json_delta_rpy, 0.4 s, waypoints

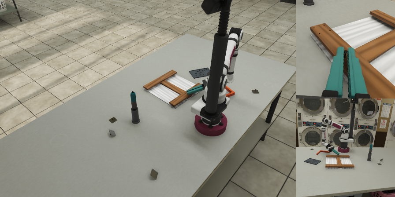R 231 -121 47, 65 67 -35, 72 -69 1, 6. Camera -442 906 975, 55 -55 -62, -73 -68 -5

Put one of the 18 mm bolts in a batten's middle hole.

{"arm": {"position": {"x": 0.1, "y": 0.1, "z": -4.0}, "rotation": {"roll": 0.3, "pitch": -0.1, "yaw": 0.0}, "grip": 0.00}}
